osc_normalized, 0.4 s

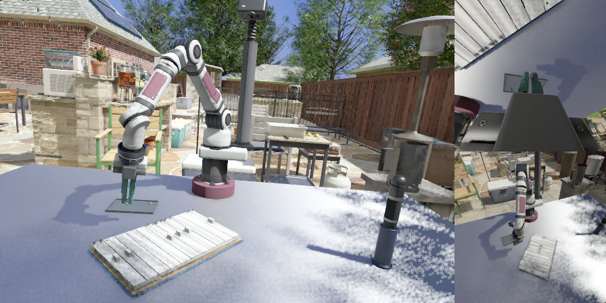R 320 -223 76, -27 -17 -95, 26 -96 10, 6. Camera 1064 57 396, -98 -1 -21, -3 100 7

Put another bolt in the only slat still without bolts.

[0.298, 0.001, -0.013, 0.117, -0.403, -0.161, 1.00]
